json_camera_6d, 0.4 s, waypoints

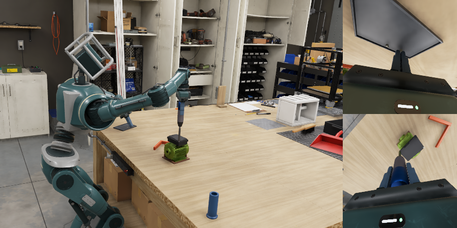R 52 -12 1825, -5 96 28, -16 -28 95, 35. L -295 79 2448, 44 89 13, 25 -25 94, 2. Base. Camera 795, 6 -96 -28
{"right": {"position": [0.052, -0.012, 1.825], "rotation": [-0.986, -0.003, -0.167, -0.159, -0.281, 0.946], "gripper": 0.035}, "left": {"position": [-0.295, 0.079, 2.448], "rotation": [-0.865, 0.378, 0.330, 0.246, -0.254, 0.935], "gripper": 0.002}, "base": [0.000, 0.000, 0.000]}

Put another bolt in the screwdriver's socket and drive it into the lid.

{"right": {"position": [0.052, -0.009, 1.826], "rotation": [-0.986, -0.010, -0.169, -0.159, -0.284, 0.946], "gripper": 0.000}, "left": {"position": [-0.301, 0.076, 2.454], "rotation": [-0.865, 0.378, 0.331, 0.247, -0.254, 0.935], "gripper": 0.000}, "base": [0.000, 0.000, 0.000]}
